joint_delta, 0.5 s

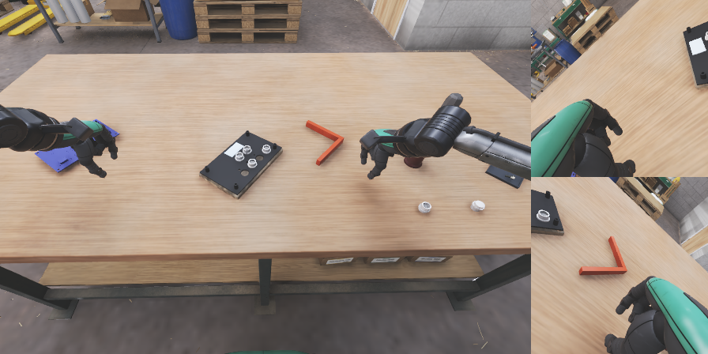R joints 60 65 -66 108 47 -56 46, 542 -262 72, 0 0 -100, 100 7 0, 19, tips 15 24 124, 15 70 125, 6 44 74, -10 40 66, -21 39 59. L joints 59 77 -60 109 61 -52 32, 529 340 114, 0 -1 -100, -100 9 0, 24, tips 15 -20 125, 15 -74 125, 6 -43 74, -10 -40 66, -21 -39 60. Torso joints 230. Base. Head -1 42. Camera 143 -2 517, 64 -2 -77, -2 -100 0

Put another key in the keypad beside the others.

R456646526588486495628506t500496500i500503500m500500500r500500500l500501500 L500500500500500500500499t501500500i500500500m500500500r500500500l501500500 B500500500
